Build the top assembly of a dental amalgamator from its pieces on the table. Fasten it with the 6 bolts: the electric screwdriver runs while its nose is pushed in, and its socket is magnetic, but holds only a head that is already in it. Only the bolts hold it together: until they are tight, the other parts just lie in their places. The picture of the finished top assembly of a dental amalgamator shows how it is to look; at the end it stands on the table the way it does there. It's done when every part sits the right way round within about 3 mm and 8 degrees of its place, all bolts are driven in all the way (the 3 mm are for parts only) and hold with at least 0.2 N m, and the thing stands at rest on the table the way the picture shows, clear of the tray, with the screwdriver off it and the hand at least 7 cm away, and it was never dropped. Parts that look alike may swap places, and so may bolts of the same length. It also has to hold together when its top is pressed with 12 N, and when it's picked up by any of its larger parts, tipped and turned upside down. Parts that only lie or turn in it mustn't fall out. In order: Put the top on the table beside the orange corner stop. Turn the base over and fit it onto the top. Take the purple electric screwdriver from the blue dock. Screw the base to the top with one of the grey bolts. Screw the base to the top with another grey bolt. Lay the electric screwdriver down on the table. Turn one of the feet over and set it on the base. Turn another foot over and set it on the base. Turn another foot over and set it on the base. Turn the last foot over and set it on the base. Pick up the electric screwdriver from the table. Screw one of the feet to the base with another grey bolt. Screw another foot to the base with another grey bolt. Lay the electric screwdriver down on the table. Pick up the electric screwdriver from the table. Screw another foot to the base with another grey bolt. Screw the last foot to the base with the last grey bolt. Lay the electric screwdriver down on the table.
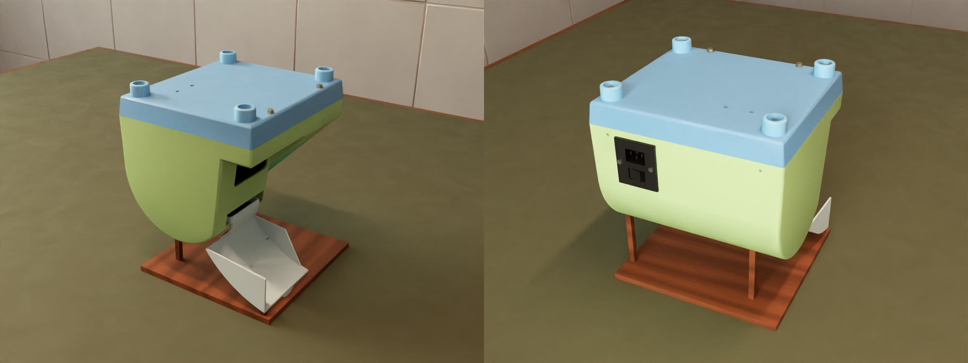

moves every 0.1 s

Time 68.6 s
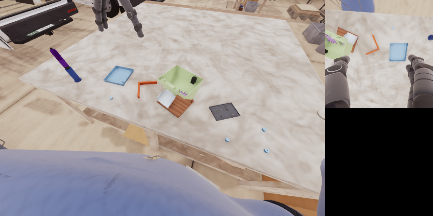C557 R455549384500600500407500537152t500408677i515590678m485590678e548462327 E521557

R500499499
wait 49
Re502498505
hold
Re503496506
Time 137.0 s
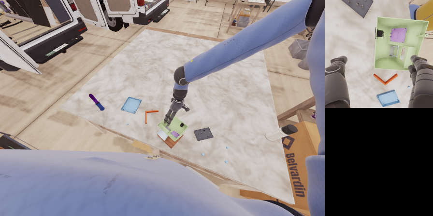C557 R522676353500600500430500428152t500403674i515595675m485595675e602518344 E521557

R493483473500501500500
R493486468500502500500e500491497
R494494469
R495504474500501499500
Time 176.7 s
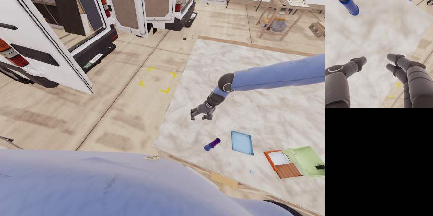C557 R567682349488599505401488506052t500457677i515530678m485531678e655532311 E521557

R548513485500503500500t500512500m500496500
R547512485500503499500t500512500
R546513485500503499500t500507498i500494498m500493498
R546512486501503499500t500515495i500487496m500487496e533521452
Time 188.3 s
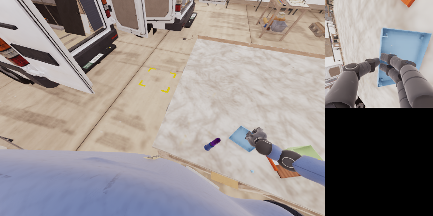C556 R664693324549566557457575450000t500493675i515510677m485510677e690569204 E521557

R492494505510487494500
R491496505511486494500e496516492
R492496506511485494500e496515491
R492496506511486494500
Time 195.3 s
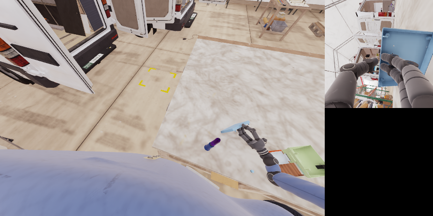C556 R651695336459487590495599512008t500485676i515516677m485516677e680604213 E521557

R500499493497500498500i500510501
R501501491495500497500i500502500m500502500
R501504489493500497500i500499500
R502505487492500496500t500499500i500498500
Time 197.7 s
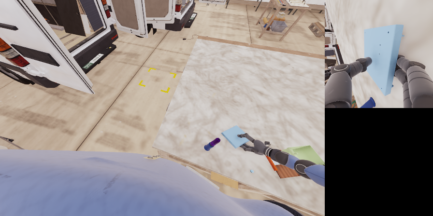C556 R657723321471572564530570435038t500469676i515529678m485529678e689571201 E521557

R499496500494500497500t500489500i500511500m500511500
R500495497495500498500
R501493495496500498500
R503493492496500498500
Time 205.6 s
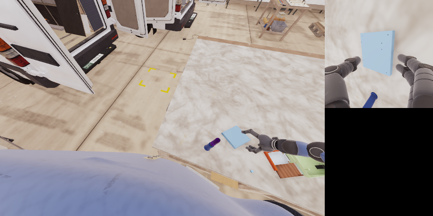C556 R659709316487589543527545415108t500434677i515564678m485564678e689562196 E521557

R497488501498522499500t500473500i500527500m500527500
R496487503497527499500t500473497i500527497m500527497e501498505
R496487503496529499500t500484498
R496487504496530499500t500492498
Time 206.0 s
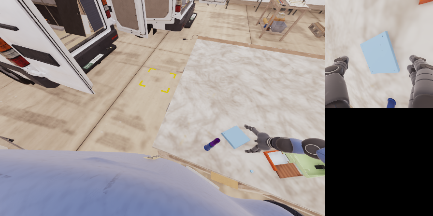C556 R659705317504591541492541409152t500406675i515594676m485594676e689562198 E521557

R496488504496530500500t500496499e503501525
R495489506496530500500
R496487507495533500500t500499500
R495487507495532501500
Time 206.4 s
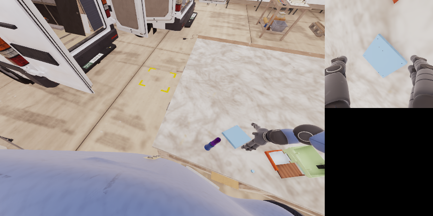C556 R658698319519593531452536420152t500402674i515595676m485595676e691560210 E521557

R495492506495530501500t500501500
R496492506496530502500
R497493506496531502500
R497495506496531502500
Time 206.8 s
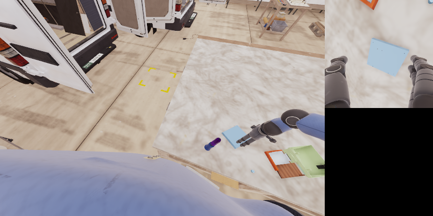C556 R657696321525595517420530448152t500403674i515595676m485595676e691561226 E521557

R496496506496530503500e495499542
R497497506497530503500
R497497506498531503500
R497500505498531504500
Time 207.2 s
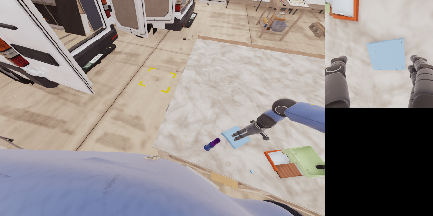C557 R656697323524597503404524487152t500403674i515595676m485595676e689563240 E521557

R497500505499530504500
R497501505499530504500e496503517
R497502505500530503500
R497503505501530503500
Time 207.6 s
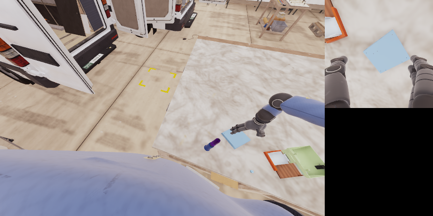C557 R655699325517598493407519531152t500403674i515595676m485595676e688565247 E521557

R497505504502530503500
R499506503502529503500
R499507502502530503500e500506498
R499508503503530503500
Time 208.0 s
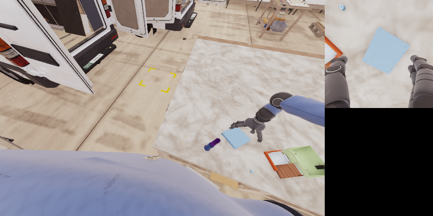C557 R655702326509599491429513569152t500403674i515595676m485595676e687567248 E521557

R498510503503527502500
R498513500503524502500
R498516500503519501500
R499518500502514501500
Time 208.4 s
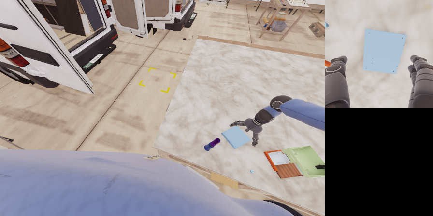C557 R655709327504600492455509589152t500403674i515595676m485595676e687572246 E521557

R498517500502508500500e499508501
R499515499501504500500
R499510500
R499506499
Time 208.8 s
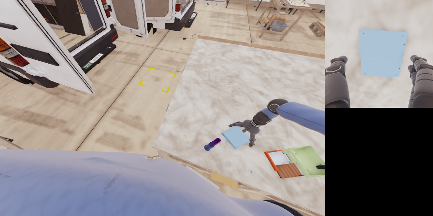C557 R655714327503600493461508592152t500403674i515595676m485595676e686574247 E521557

R498502499
hold
hold
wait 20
R499500500
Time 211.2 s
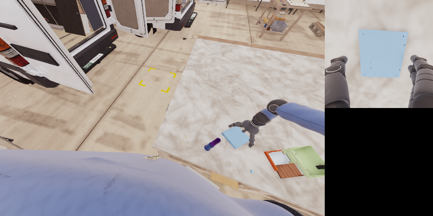C557 R654715327503600493460508592152t500403674i515595676m485595676e686574247 E521557

R499502501
R498505502
R498509502500499500500
R498513502
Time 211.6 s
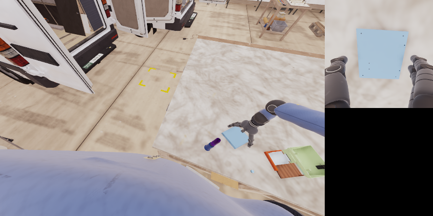C557 R654718328503600493460508591152t500403674i515595676m485595676e686576248 E521557

R497515502
R497513501
R498511500500500499500
R499509499
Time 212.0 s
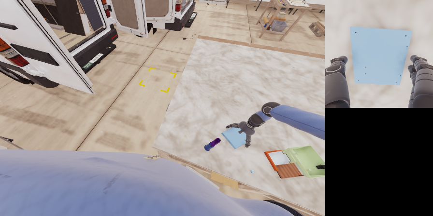C557 R654724329503600492460508591152t500403674i515595676m485595676e684579251 E521557

R499505499500500500500
R499502499
hold
hold
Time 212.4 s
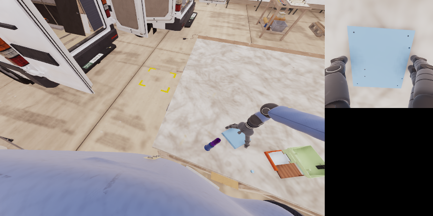C557 R654726329503600492460508591152t500403674i515595676m485595676e684580251 E521557

Rt500502501i500499500m500499500
Rt500511502i500491502m500491502
Rt500513502i500488502m500489502
Rm500491502
Rt500506500i500492501m500492501
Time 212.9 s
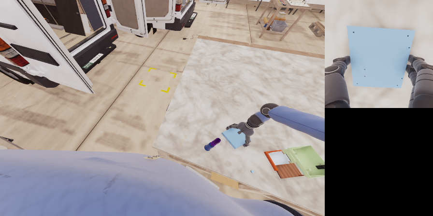C557 R654726329503600492460508591149t500414676i515585677m485586677e684580251 E521557

Rt500499501i500497501m500497501
Rt500512505i500488504m500488504
Rt500527507i500478505m500479505
Rt500537506i500472505m500472505
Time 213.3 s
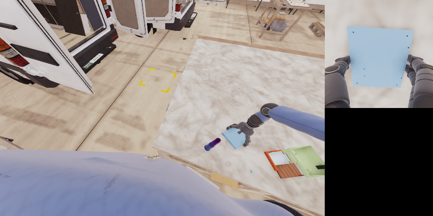C557 R654726329503600493460508591145t500415677i515583678m485583678e684580251 E521557

hold
Rt500536504i500472504m500472504
Ri500471504
hold
hold
hold
Rt500536505
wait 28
E498500
E481496
E452490
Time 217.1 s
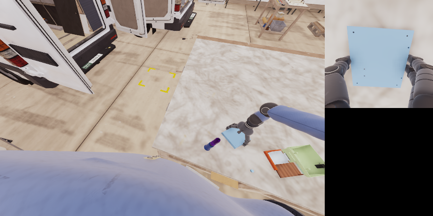C556 R652726331503600492458508590144t500416677i515582678m485582678e684580254 E521556

E423484
E410481
E420484
E448489
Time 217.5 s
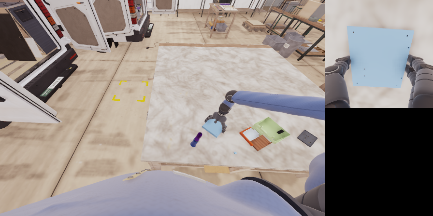C552 R613727376505600494431508572144t500416677i515582678m485582678e668581313 E501552

hold
hold
hold
hold
hold
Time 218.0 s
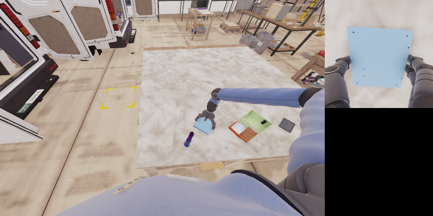C551 R599727385506600494425508565144t500416677i515582678m485582678e660582328 E496551

hold
hold
Rt500535505
hold
hold
hold
hold
hold
hold
hold
hold
hold
hold
hold
hold
hold
hold
hold
hold
hold
hold
hold
hold
hold
hold
hold
hold
hold
hold
hold
hold
hold
hold
hold
hold
hold
hold
hold
hold
hold
hold
hold
hold
hold
hold
hold
hold
hold
hold
Ri500471505
hold
hold
hold
hold
hold
hold
hold
hold
hold
hold
hold
hold
hold
hold
hold
hold
hold
hold
hold
hold
hold
hold
hold
hold
hold
hold
hold
hold
hold
hold
hold
hold
hold
hold
hold
hold
hold
hold
hold
Ri500470505
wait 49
R499497499
R499493499
R499485500e501492501
R499476500
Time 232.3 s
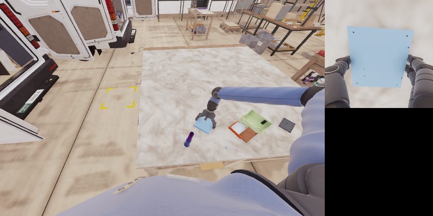C551 R599724385506600494425508565144t500416677i515582678m485582678e660580328 E496551

R499466499
R499459498
R499453499
R498450499e507478497
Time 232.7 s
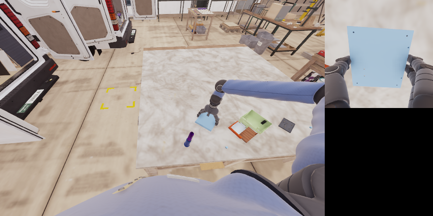C551 R599706385506600495425508565144t500416677i515582678m485582678e664573325 E496551

R499448499
R499447499
R500445500
R499447499e504477497
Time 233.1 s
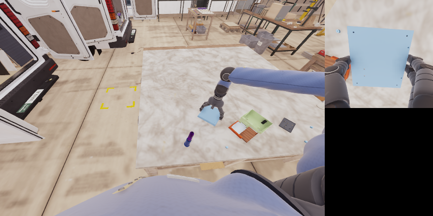C551 R599683385506600495425507565144t500416677i515582678m485582678e668562321 E496551

R499452499e502470500
R499458499e500467502
R498470499e499474503
R498481500
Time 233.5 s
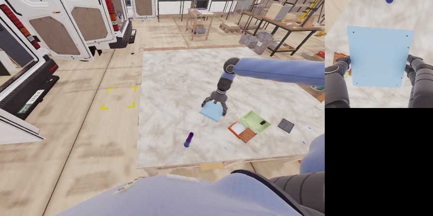C551 R599671385506600495425508565144t500416677i515582678m485582678e669553321 E496551

R499492499
Re499497501
hold
hold
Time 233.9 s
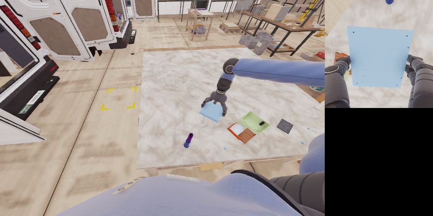C551 R599673385506600494425508565144t500416677i515582678m485582678e668553321 E496551

hold
hold
hold
B500497500
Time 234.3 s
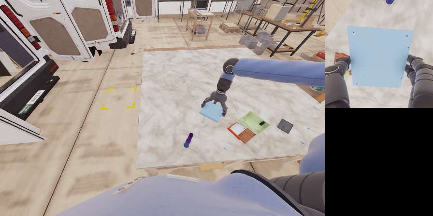C551 R599672385506600494425508565144t500416677i515582678m485582678e668553321 E496551

B500492500
B500486500
B500481500
B501477500
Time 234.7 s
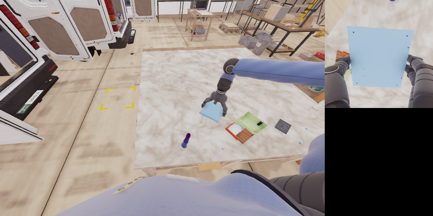C551 R600672385506600494425508565144t500416677i515582678m485582678e668553321 E496551

B501473500
B500468500
B500465500
B501462500
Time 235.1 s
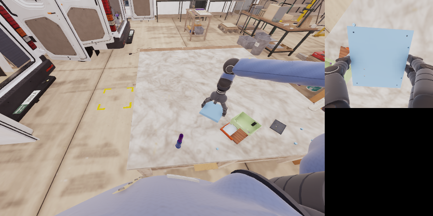C551 R599672385506600494425508565144t500416677i515582678m485582678e667553321 E496551

B501459499
R499498500 B500456499
B500455500
B501455500
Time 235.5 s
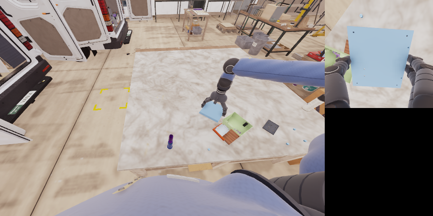C551 R599672385506600494425508565144t500416677i515582678m485582678e666553321 E496551

B501454500
B501455500
B501456500
B500457499
